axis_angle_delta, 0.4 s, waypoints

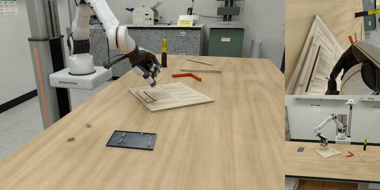R 609 -283 830, 62 4 -78, -20 97 -11, 0, tips 25 55 154, 26 76 156, 9 62 97, -14 58 86, -30 57 78. Base. Camera 859 -1297 1167, -28 90 -34, 96 29 -1

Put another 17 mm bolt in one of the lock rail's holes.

position: 0.4 -1.6 0.2; rotation: 0.44 -0.11 -0.89 9.6; thumb: 0.0 0.1 -0.1; index: 0.0 -0.2 -0.1; middle: 0.0 0.0 0.1; ring: 0.0 0.0 0.0; little: 0.0 0.0 0.0
